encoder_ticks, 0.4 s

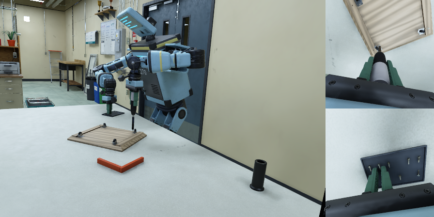R joints 84 31 -97 116 -121 82 148, 349 -92 20, 0 0 -100, -86 -52 0, 9. L joints 117 77 -102 116 88 -83 38, 408 405 184, -1 0 -100, 0 -100 0, 31. Torso joints 449. Base. Camera 966 1506 419, -55 -81 -20, -83 55 6
3004,2396,947,3365,677,2985,3727,9,3376,2930,888,3366,3051,1100,2484,31,449,0,0,2048

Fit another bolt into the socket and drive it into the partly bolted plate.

2995,2393,943,3354,667,2977,3722,10,3362,2926,884,3365,3040,1113,2487,0,449,0,0,2048
